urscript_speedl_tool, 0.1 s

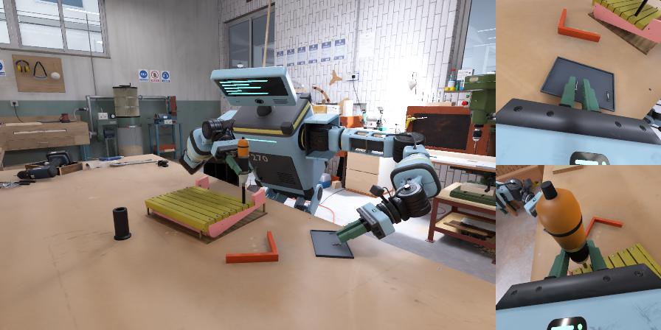R -13 209 871, 51 56 -66, -79 0 -61, 35. L 260 361 715, -86 50 2, 2 0 100, 13. Base. Camera 1153, 0 22 98, 100 0 0

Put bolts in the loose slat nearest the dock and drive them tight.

speedl(in_tool([0.014, -0.010, 0.004, 0.00, 0.00, 0.00]), a=5) # right
rq_move(255) # right
speedl(in_tool([0.000, 0.000, 0.000, 0.00, 0.00, 0.00]), a=5) # left
rq_move(225) # left
set_base([0.000, 0.000, 0.00])
